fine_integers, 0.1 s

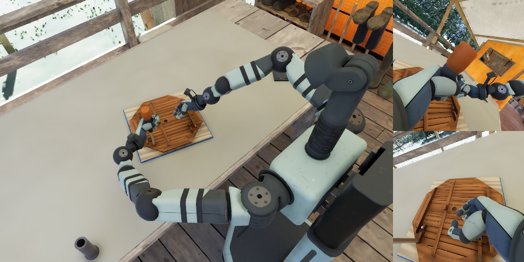R 606 99 79, 12 84 -53, 81 -39 -44, 6, tips 15 26 90, 15 52 92, 6 37 62, -8 34 55. L 563 185 167, -37 -93 4, -93 37 0, 0, tips 29 -54 87, 16 -31 58, 4 -30 57, -8 -28 52. Base. Camera -74 531 994, 48 -39 -79, -66 -75 -4
60584,9938,7873,-19965,-9435,-6730,617,1460,2584,9044,1493,5230,9156,566,3692,6218,-826,3361,5533,56329,18519,16713,9074,-13247,9403,0,2922,-5351,8665,1629,-3064,5796,445,-3033,5729,-766,-2814,5154,0,0,0

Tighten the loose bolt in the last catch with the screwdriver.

60639,9951,7827,-19968,-9432,-6723,653,1467,2591,9045,1493,5227,9150,565,3698,6177,-828,3344,5486,56329,18569,16228,9064,-13085,9365,60,2839,-5537,8519,1727,-3861,4694,429,-3966,4782,-818,-3733,4351,1,-2,6
